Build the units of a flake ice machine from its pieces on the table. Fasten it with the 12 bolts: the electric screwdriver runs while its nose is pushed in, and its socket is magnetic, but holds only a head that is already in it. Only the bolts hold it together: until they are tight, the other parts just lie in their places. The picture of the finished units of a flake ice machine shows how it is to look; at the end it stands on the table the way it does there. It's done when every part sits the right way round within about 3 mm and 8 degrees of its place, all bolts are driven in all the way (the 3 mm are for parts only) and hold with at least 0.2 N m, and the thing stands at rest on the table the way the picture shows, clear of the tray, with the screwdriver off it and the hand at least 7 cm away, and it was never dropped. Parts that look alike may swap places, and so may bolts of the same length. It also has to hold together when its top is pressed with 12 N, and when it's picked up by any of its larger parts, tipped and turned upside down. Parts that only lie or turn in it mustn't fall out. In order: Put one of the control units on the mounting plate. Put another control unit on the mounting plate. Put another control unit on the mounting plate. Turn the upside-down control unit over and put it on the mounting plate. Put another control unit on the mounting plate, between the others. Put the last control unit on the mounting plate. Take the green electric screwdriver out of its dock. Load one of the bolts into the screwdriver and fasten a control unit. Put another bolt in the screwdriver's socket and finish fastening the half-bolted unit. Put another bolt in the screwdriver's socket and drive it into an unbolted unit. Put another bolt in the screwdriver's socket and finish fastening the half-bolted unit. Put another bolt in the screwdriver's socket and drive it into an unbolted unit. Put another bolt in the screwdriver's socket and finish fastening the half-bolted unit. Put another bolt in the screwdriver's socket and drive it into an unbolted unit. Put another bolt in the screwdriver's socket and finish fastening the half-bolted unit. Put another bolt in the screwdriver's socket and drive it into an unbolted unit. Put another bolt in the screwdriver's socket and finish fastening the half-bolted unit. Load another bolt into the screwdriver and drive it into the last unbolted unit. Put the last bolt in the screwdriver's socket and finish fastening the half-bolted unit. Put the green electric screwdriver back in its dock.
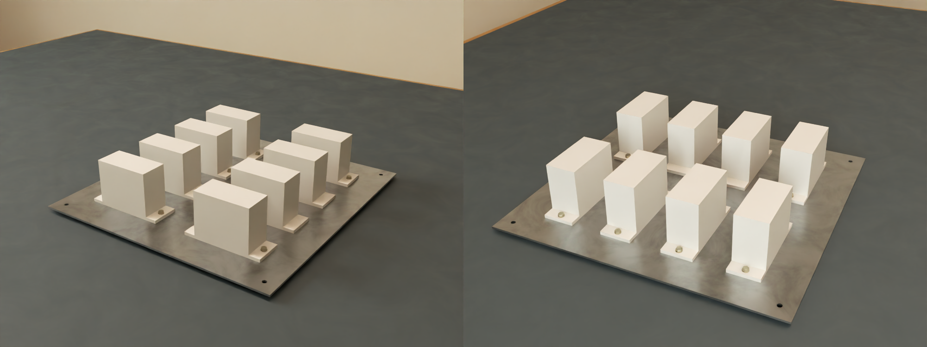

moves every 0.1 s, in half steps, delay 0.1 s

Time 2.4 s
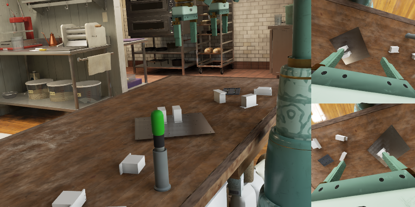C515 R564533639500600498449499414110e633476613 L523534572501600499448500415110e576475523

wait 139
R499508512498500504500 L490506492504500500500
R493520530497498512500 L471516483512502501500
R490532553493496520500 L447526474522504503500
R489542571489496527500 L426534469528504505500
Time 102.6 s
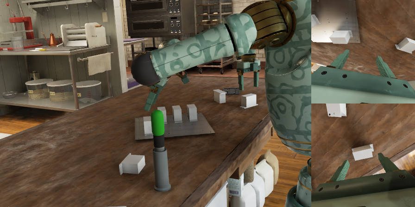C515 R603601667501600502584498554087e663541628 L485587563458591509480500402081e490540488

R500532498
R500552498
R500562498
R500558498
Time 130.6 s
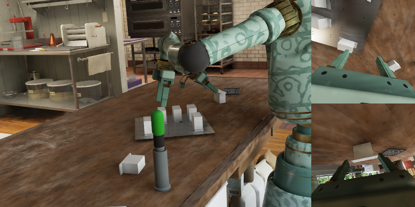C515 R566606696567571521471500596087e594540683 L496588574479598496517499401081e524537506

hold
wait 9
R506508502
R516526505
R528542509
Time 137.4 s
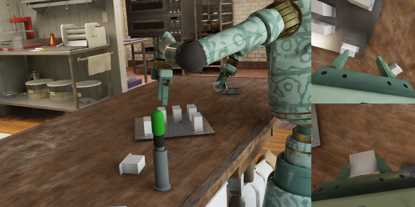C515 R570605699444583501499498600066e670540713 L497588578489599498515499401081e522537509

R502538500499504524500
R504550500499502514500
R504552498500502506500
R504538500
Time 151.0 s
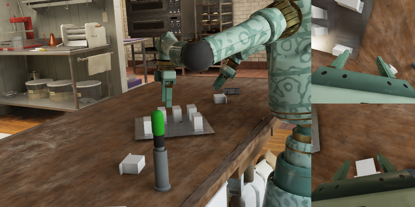C515 R567606699442581503503498600081e667542713 L502588568493600499514500401081e526535499

R498500500500500462500
R498500500500500462500
R500498498498500464500
R500498498498500464500
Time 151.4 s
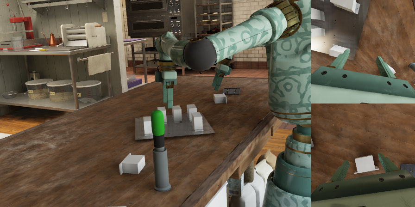C515 R567606699466594503502498600087e655542714 L502588566495600499514499401081e527534497

R498498498500500462500
R498498500500500462500
R500496500500500464500
R500496498500500464500
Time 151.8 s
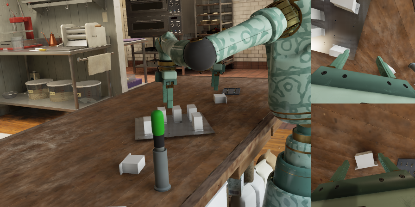C515 R567605699496600501501499600087e638541712 L502588566495600499514499401081e527534498

R500494498500500462500
R498494500500500462500
R498496500500500464500
R500496500500500464500
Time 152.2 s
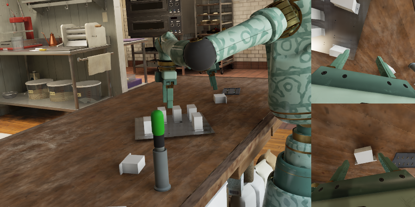C515 R567604699520598501501499600087e626539709 L502588566495600499514499401081e527534498

R500496500500500462500
R498496500500500464500
R498496500500500466500
R500496500500500468500
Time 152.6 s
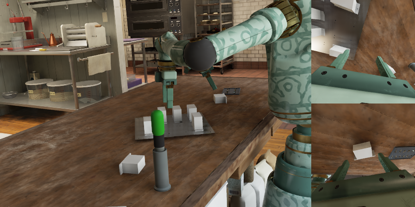C515 R567603699546589500501499600087e611537701 L502588566495600499514499401081e527534498

R498498498501500472500
R496508498501500484500
R496518500500500494500
R498516500
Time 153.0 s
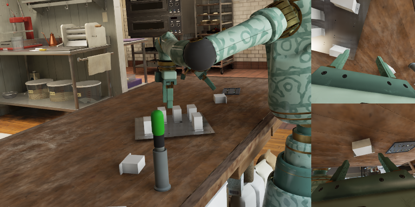C515 R566604699562578500501499600087e598539689 L502588566495600499514499401081e527534498

R500508500
hold
hold
hold
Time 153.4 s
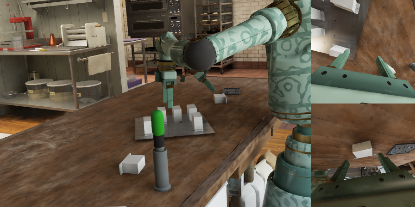C515 R566606699563578500501500600087e598540689 L502588566495600499514499401081e527534498

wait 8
R502502500
R510520502
R520538501
R528550499
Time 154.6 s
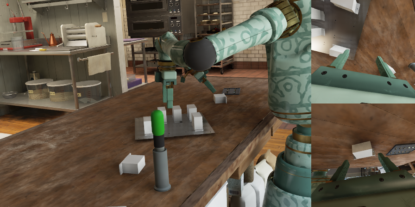C515 R567607699562578500501500600087e598541689 L502588566495600499514499401081e527534497

R530550497
R528540497
R524528497
R514514497
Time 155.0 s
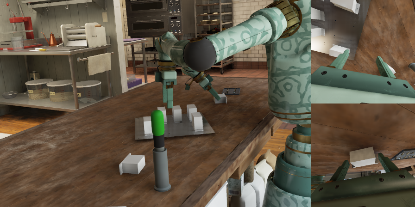C515 R573618699563578500501500600087e604547691 L502588566495600499514499401081e527534497

R506504500
hold
R500498500500500500460
R500498500500500500460
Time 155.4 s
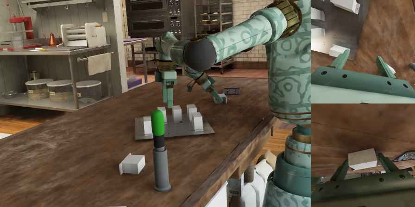C515 R574619699562578500501500600087e605547691 L502588566495600499514499401081e527534497

R500498500500500500460
R502500500500500500490
R502498498500500500490
R500494498500500500490
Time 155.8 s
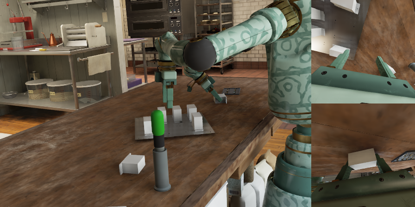C515 R574619699563578500501500600066e605547691 L502588566495600499514499401081e527534497

R500488500
R500480500
R502472500
R502468500
